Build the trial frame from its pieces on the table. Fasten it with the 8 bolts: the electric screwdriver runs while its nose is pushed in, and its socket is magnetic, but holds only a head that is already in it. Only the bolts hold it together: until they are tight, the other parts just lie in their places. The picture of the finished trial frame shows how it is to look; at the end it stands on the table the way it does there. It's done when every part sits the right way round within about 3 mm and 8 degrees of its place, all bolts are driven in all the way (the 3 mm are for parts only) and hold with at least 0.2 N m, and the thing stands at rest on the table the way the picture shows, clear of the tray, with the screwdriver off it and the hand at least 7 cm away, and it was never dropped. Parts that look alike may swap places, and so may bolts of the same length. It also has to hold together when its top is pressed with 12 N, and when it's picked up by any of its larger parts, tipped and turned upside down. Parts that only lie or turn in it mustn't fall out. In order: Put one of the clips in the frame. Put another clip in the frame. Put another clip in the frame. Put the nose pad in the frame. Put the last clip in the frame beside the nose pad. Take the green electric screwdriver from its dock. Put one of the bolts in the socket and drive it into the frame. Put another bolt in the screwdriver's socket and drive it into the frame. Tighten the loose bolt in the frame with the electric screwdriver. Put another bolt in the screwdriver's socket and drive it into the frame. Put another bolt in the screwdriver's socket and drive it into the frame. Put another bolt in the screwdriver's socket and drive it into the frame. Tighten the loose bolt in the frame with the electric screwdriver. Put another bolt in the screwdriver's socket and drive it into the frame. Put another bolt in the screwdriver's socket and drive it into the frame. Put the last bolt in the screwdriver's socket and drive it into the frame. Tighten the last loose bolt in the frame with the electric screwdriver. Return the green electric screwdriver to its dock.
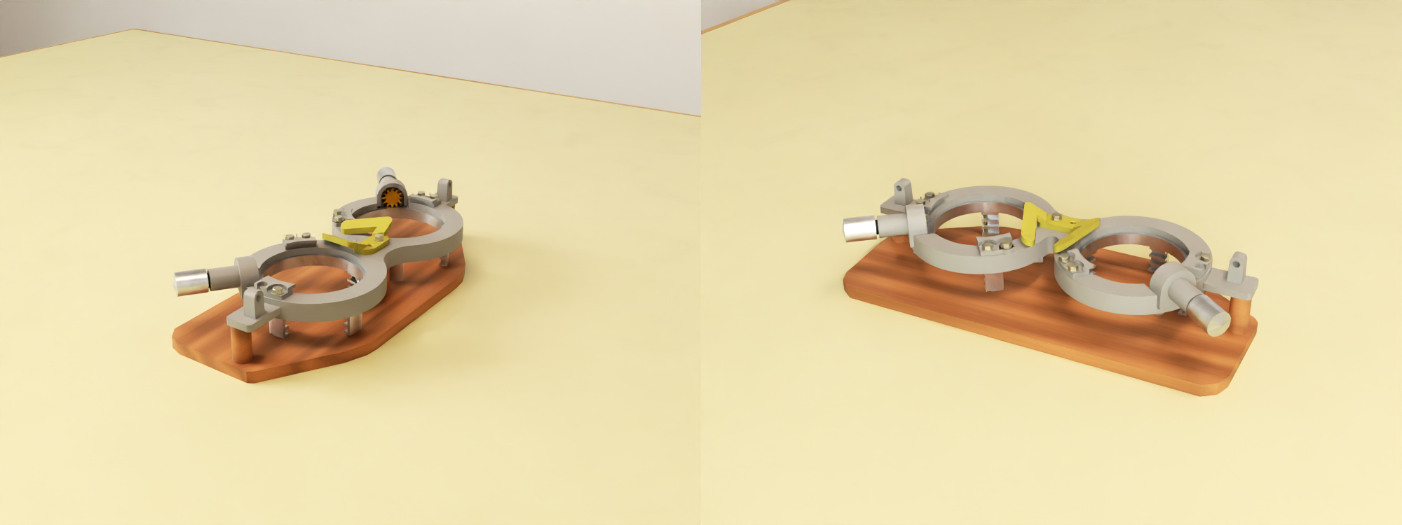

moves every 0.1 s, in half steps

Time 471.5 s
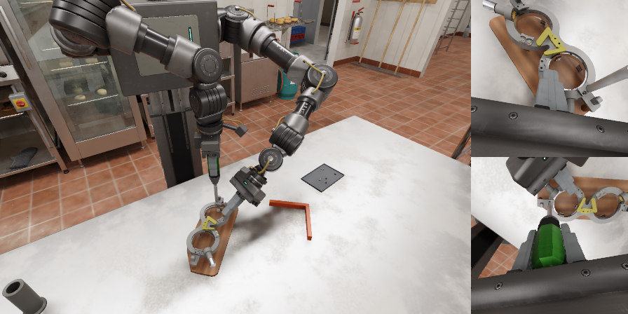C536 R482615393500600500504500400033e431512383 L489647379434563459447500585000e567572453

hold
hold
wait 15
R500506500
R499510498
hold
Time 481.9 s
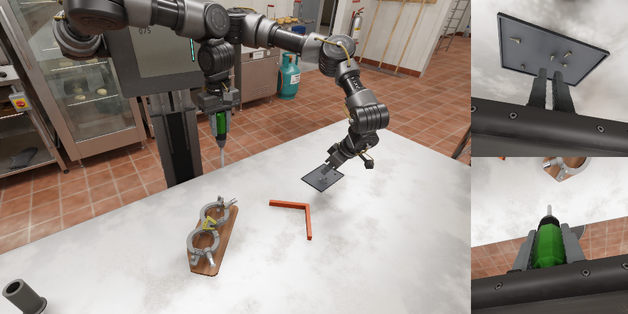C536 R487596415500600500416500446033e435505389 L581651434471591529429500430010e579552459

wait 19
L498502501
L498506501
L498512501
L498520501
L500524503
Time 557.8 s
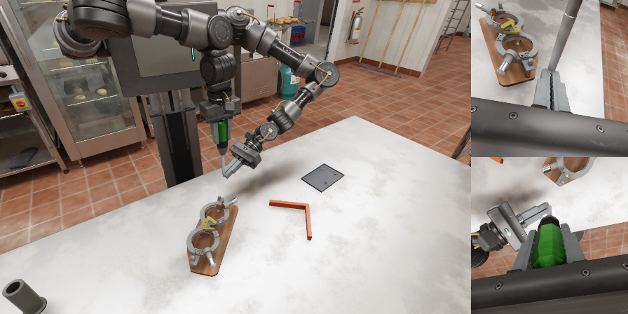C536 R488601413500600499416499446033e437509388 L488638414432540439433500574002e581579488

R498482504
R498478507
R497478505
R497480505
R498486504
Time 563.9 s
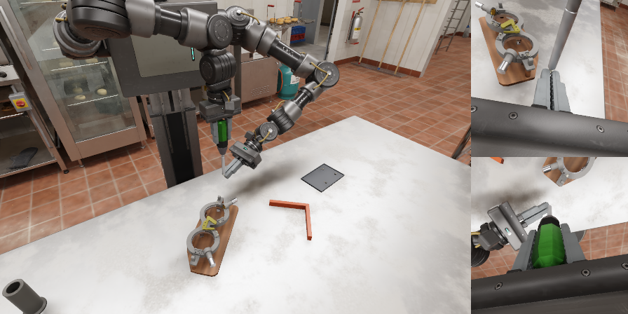C536 R488601413500600500416500445033e437509388 L488638414432541439433500574002e581579488

R498502501500458500500
R500500500500428500500
R501498502500406500500e503476513
R501496502499400498500
R500498503499400498500
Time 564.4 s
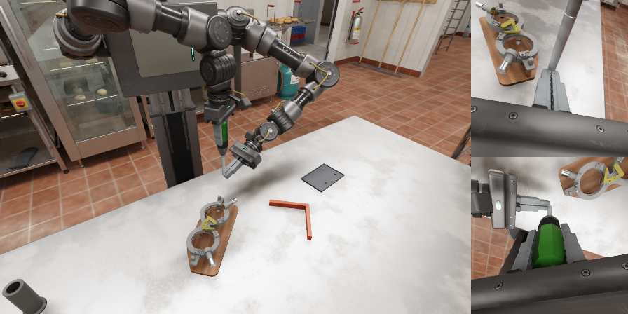C536 R488602413500600500461500408033e437505390 L488638414432541439433500574001e581579488

R500498500499398498500
R500496500500400500500e502474514
R500498500499402498500
R498498501499414498500
R500496503502434499500
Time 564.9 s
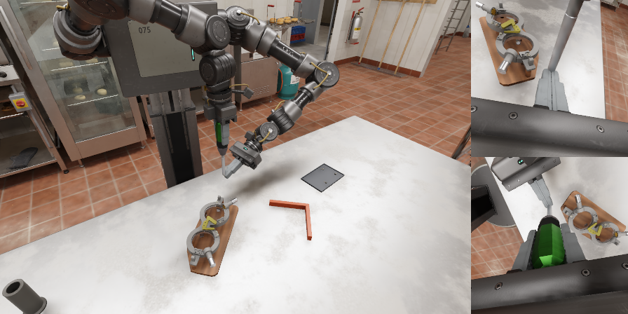C536 R488602413500600500550500414033e438500394 L488638414432541439433500574000e581579488

R500496500502456499500
R500496500500478500500
hold
hold
R501500502
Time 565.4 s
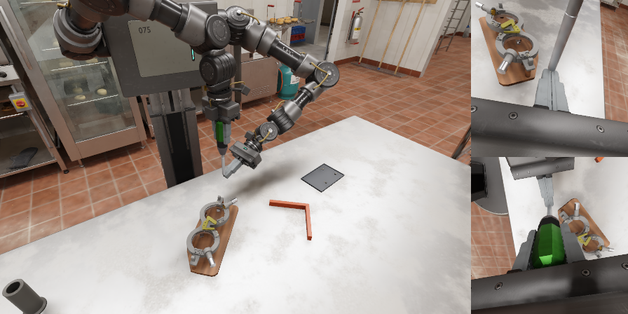C536 R488601413500600500572500431033e438498395 L488638414432541439433500574000e581579488

R500498500
hold
hold
R501496502
R498498501500500500500
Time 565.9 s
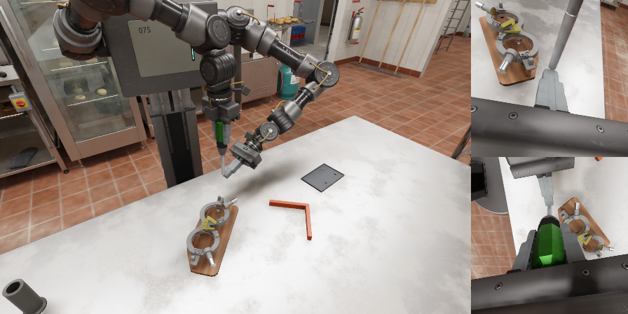C536 R488601413499600500572500431033e438498395 L488638414432541439433500574000e581579488

L500500500
R500498500
hold
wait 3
L498500501500500500514
L498500501500500500512
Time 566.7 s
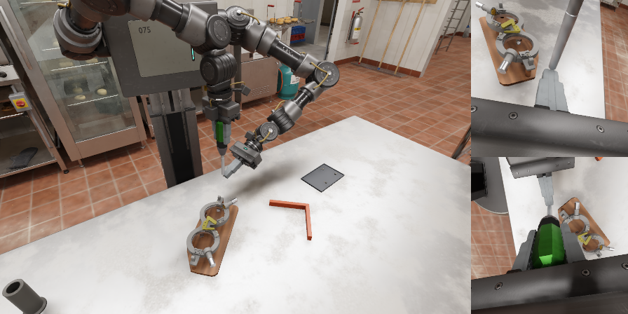C536 R488602413499600500572500431033e438498395 L488638414432541439433500574000e581579488

hold
hold
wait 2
L500500500
L501504502
L503510503
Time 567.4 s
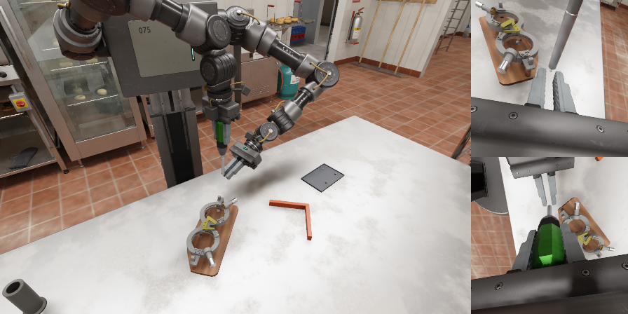C536 R488601413499600500572500431033e438498395 L488638414432541439433500574012e581580488

R498494501 L502520506
R498488501 L502524506
R500482500 L502518506
R500480500 L501512504
R500484500
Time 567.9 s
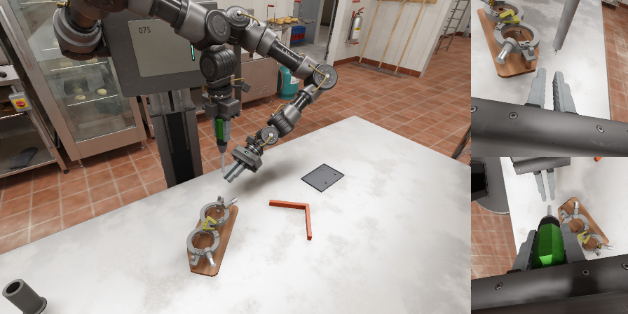C536 R488599413499600500572500431033e437496395 L489643415432541439433500574012e580582489

R500488500
hold
hold
hold
hold
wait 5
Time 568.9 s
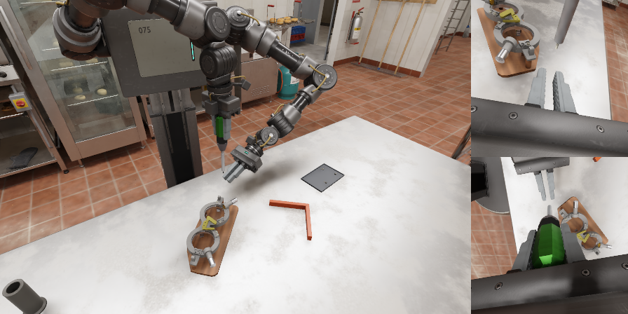C536 R488597413499600500572500431033e437496396 L489643415432541439433500574012e580582489

hold
hold
hold
hold
hold
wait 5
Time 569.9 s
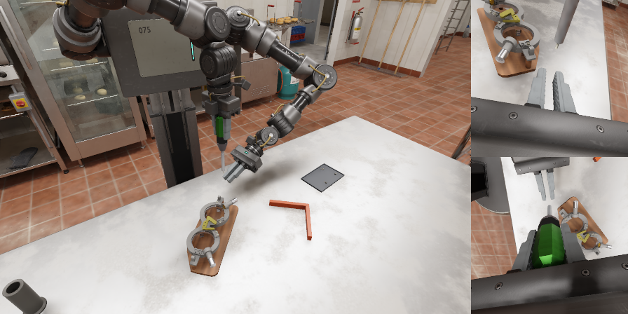C536 R488597413499600500572500431033e437496396 L489643415432541439433500574012e580582489

hold
hold
hold
hold
hold
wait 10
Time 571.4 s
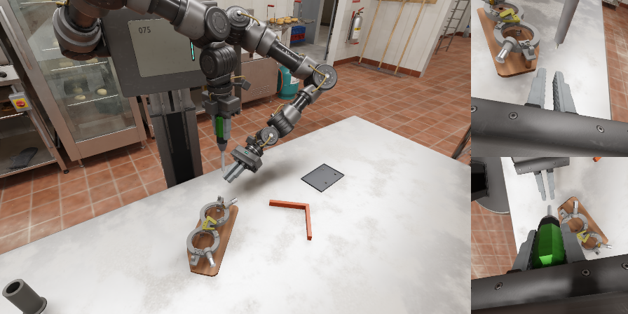C536 R488597413499600500572500431033e437496396 L489643415432541439433500574012e580582489

hold
hold
hold
hold
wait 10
R498498494500504500500 L504500502
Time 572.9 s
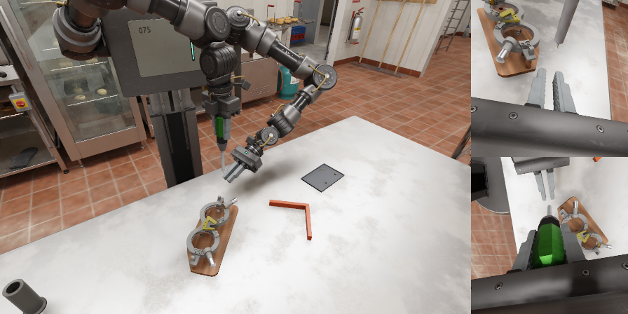C536 R488597413499600500572500431033e437496396 L489643415432541439433500574012e580582489

R497500484500508500500 L507500505
R497504468500518500500 L503498500500498497500
R499506452499528498500 L499496493503498495488
R501508432499538498500 L491494479508496494500
R499512415500548497500 L479494465509492492500
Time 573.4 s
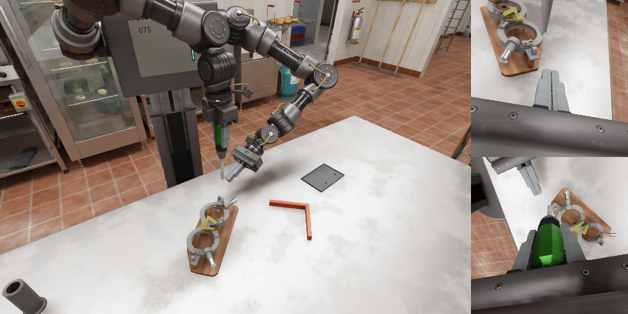C536 R488599403499600499556500417033e434499391 L489643413435544438431500573000e580581488

R500516406500552497500 L468494449512490490500
R499518405499554498500 L459492432515488487500
R499520415499550498500 L453492427516488484500
R498522429500540497500 L451492429514488486500e453488393
R498520450499528498500 L455496436511488488500
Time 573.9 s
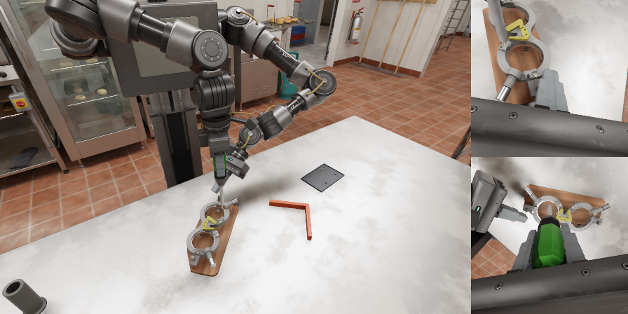C536 R488605379501600500513500401033e430508384 L478641396447559439424499565000e571581465

R499518470500518500500 L462504445509492490500
R500514487500510500500 L471510459
R500508497 L480510470503496497500
R500504500 L487510485
L491506492
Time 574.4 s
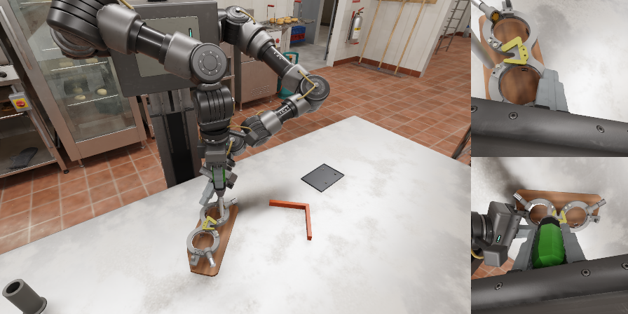C536 R487609375501600500504500400033e430512382 L471643386453564439421500561000e562581452

L496504498
hold
hold
hold
hold
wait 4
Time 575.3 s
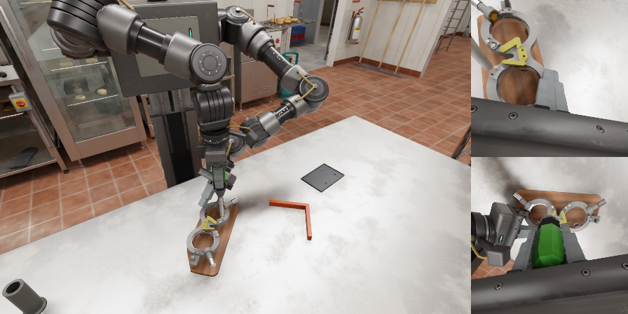C536 R487609375501600500505500400033e430512382 L471644385453564439421500561000e561581452

hold
hold
hold
hold
hold
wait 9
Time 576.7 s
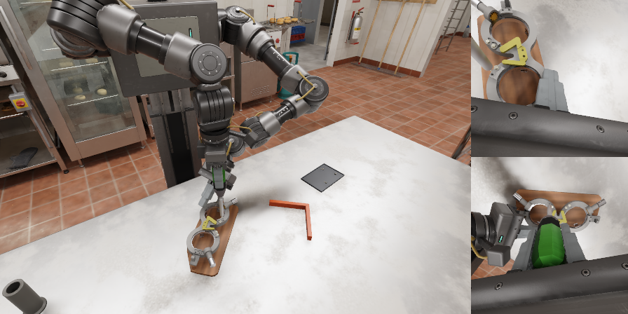C536 R487609375501600500505500400033e430512382 L471644385453564439421500561000e561581452

hold
hold
hold
hold
hold
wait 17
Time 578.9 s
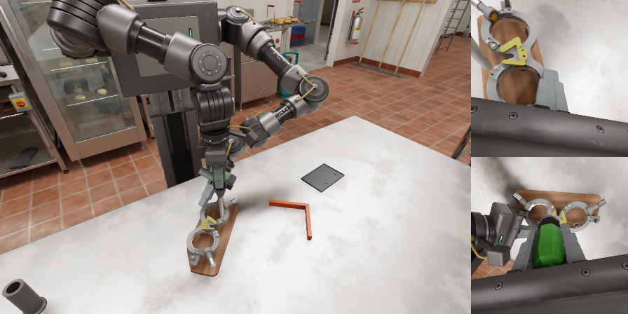C536 R487609375501600500505500400033e430512382 L471644385453564439421500561000e561581452

hold
hold
hold
hold
hold
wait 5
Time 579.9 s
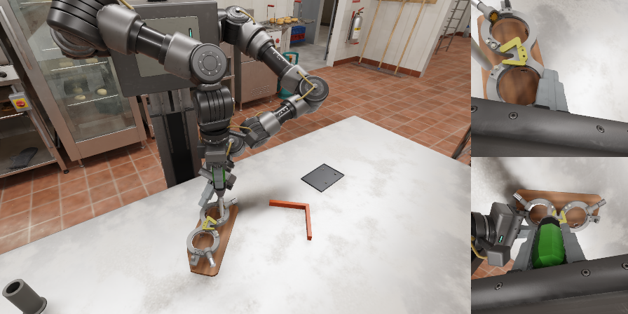C536 R487609375501600500505500400033e430512382 L471644385453564439421500561000e561581452

hold
hold
hold
hold
hold
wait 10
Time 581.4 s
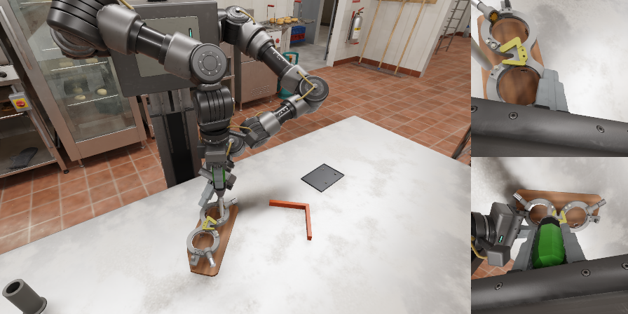C536 R487609375501600500505500400033e430512382 L471644385453564439421500561000e561581452

hold
hold
hold
hold
hold
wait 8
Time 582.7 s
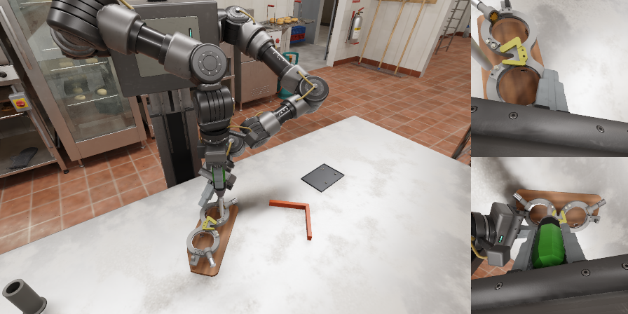C536 R487609375501600500505500400033e430512382 L471644385453564439421500561000e561581452

hold
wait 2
R501498502
R501502502
R500508500
R502510499
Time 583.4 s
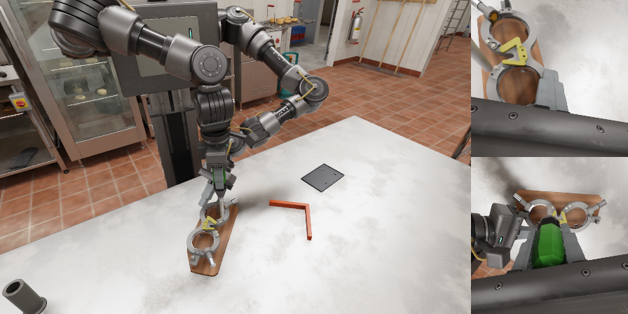C536 R488610375501600500504500400033e431513382 L471644385453564439421500561000e561581452

R501510502
R500506503
R500502503
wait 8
R500498500
hold
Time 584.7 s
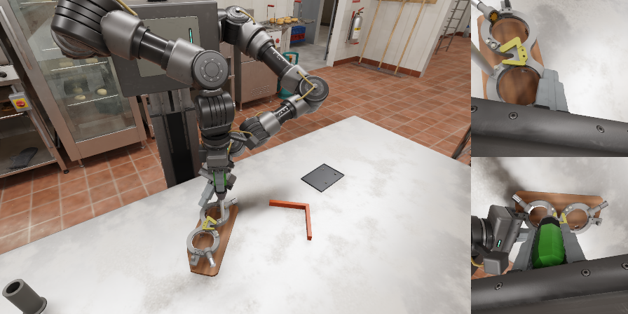C536 R488612375501600500505500400033e431514382 L471644385453564439421500561000e561581452

R500500500
hold
hold
R498500501
hold
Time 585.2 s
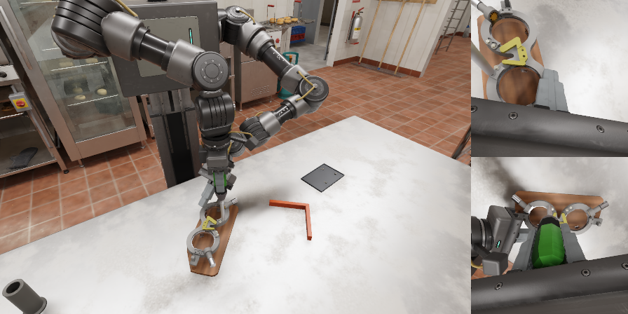C536 R488613375501600500505500400033e432515382 L471644385453564439421500561000e561581452

R498500501
R500500500
R500500500
R500500500
R500500500
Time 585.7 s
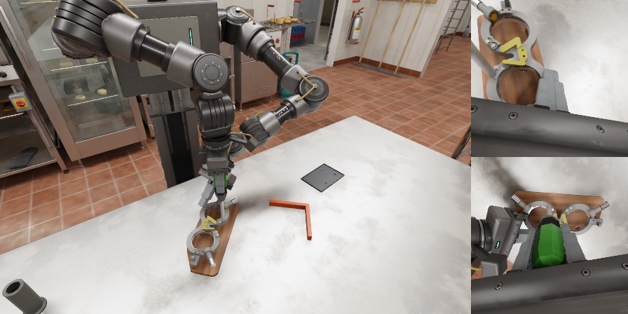C536 R488613375501600500505500400033e432515382 L471644385453564439421500561000e561581452

R500500500
R498500501
hold
R500502500
hold
R500498500
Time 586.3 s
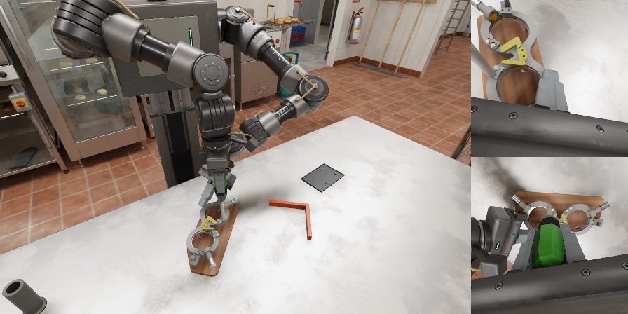C536 R488614375501600500505500400033e432515382 L471644385453564439421500561000e561581452

hold
hold
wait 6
R497498500
hold
R499498498
